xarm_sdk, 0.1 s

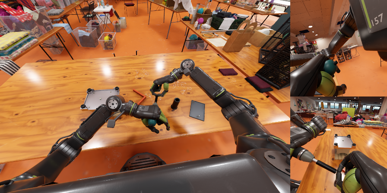R 421 -120 178, -49 32 -81, 37 92 14, 0, tips 17 41 106, 19 53 108, 7 45 63, -11 43 56, -22 42 51. L 228 -100 206, -47 -52 -71, 6 79 -61, 21, tips 15 -21 124, 15 -71 125, 6 -44 74, -10 -37 71, -21 -33 68. Base. Head -8 52. Camera 97 -12 610, 61 -8 -79, -14 -99 0
right.set_servo_cartesian([421.4, -120.3, 177.6, 170.4, -34.6, 163.5])
right.set_gripper_position(0)
right.move_thumb(17.1, 40.6, 105.9)
right.move_index(19.0, 53.4, 107.6)
right.move_middle(6.9, 44.9, 62.7)
right.move_ring(-10.6, 42.7, 55.9)
right.move_little(-22.2, 42.0, 51.2)
left.set_servo_cartesian([227.8, -100.4, 206.0, -139.3, -19.9, 159.3])
left.set_gripper_position(187)
left.move_thumb(14.8, -21.4, 124.3)
left.move_index(14.8, -71.5, 125.2)
left.move_middle(6.2, -43.6, 74.3)
left.move_ring(-9.6, -36.7, 71.0)
left.move_little(-21.3, -33.4, 68.2)
base.move(0.0, 0.0, 0.0)
head.move(-7.8, 51.8)

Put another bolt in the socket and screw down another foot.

right.set_servo_cartesian([420.3, -119.6, 178.0, 159.8, -33.8, 166.5])
right.move_thumb(18.6, 49.6, 102.0)
right.move_index(22.0, 40.3, 95.6)
right.move_middle(6.8, 44.9, 63.0)
right.move_ring(-10.8, 42.8, 55.5)
right.move_little(-21.7, 41.5, 51.6)
left.set_servo_cartesian([228.6, -100.2, 206.5, -139.5, -19.5, 159.2])
left.set_gripper_position(185)
left.move_thumb(14.8, -22.4, 124.3)
left.move_index(14.7, -71.4, 125.2)
left.move_middle(6.1, -44.4, 72.5)
left.move_ring(-9.7, -41.8, 59.1)
left.move_little(-21.4, -41.3, 52.2)
base.move(0.0, 0.1, 0.0)
